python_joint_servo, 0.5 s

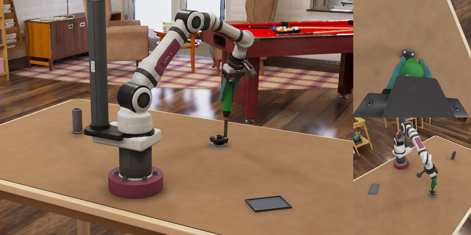R joints 19 41 72 1 77 -110, 502 -86 191, 17 31 -93, 87 -50 -1, 32. Camera -1351 -843 701, 85 44 -28, 46 -89 1
arm.servo_j([0.339, 0.708, 1.260, 0.019, 1.345, -1.929])
arm.gripper.move(0.032)

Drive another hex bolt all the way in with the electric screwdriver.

arm.servo_j([0.338, 0.712, 1.284, 0.035, 1.310, -1.928])
arm.gripper.move(0.000)
